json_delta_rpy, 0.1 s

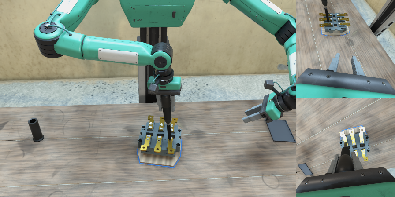R 530 11 252, 3 12 -99, -25 -96 -12, 35. L 545 315 210, -35 -60 -72, -87 49 1, 36. Camera 1298 -93 864, -80 4 -60, 5 100 0

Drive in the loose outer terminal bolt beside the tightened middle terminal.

{"right": {"position": {"x": 0.2, "y": 0.2, "z": -0.8}, "grip": 0.00}}
